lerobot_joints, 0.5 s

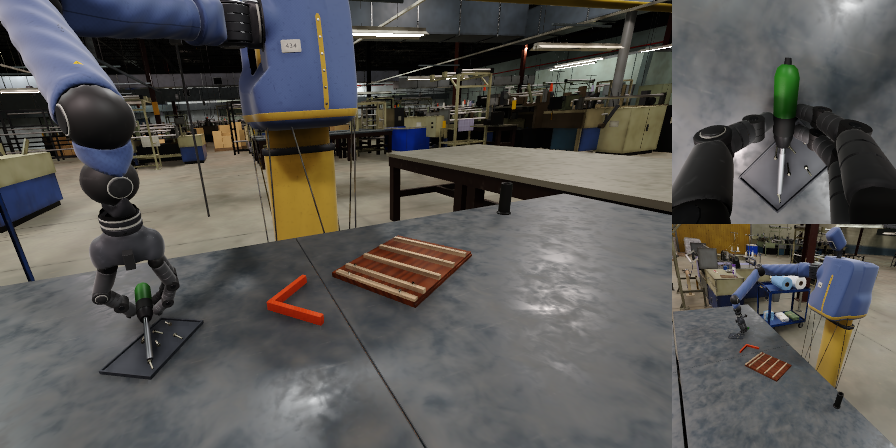R joints 83 49 -117 82 -71 3 21, 699 -506 47, -23 -9 -97, -23 97 -3, 23, tips 0 -23 176, 15 22 178, -15 22 178. Torso joints 847. Base. Camera 1343 -292 374, -91 27 -31, 30 95 -6
{"j1.pos": 83.4, "j2.pos": 48.9, "j3.pos": -117.5, "j4.pos": 82.3, "j5.pos": -71.3, "j6.pos": 2.7, "j7.pos": 21.0, "grip.pos": 15, "thumb_x.pos": 0.0, "thumb_y.pos": -23.0, "thumb_z.pos": 176.1, "index_x.pos": 15.2, "index_y.pos": 22.3, "index_z.pos": 177.8, "middle_x.pos": -15.2, "middle_y.pos": 22.4, "middle_z.pos": 177.7, "t1.pos": 846.8, "forward.pos": 0.0, "left.pos": 0.0, "turn_left.pos": 0.0}

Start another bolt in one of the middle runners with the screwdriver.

{"j1.pos": 83.3, "j2.pos": 48.6, "j3.pos": -117.7, "j4.pos": 82.2, "j5.pos": -71.3, "j6.pos": 2.2, "j7.pos": 20.8, "grip.pos": 5, "thumb_x.pos": 0.0, "thumb_y.pos": 0.1, "thumb_z.pos": 166.1, "index_x.pos": 15.2, "index_y.pos": 0.4, "index_z.pos": 168.9, "middle_x.pos": -15.2, "middle_y.pos": 2.0, "middle_z.pos": 169.9, "t1.pos": 846.8, "forward.pos": 0.0, "left.pos": 0.0, "turn_left.pos": 0.0}
